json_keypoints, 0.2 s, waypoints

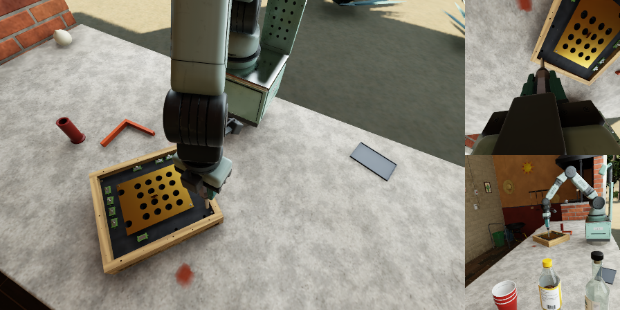R 448 119 215, 0 0 -100, -3 -100 0, 29. Camera 604 231 644, -51 -19 -84, -44 89 6
{"arm": {"points": [447.8, 118.6, 334.8, 448.9, 143.2, 214.8, 447.5, 93.8, 214.9]}}

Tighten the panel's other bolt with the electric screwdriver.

{"arm": {"points": [446.6, 127.5, 326.8, 447.4, 137.5, 206.8, 446.8, 117.5, 206.8]}}
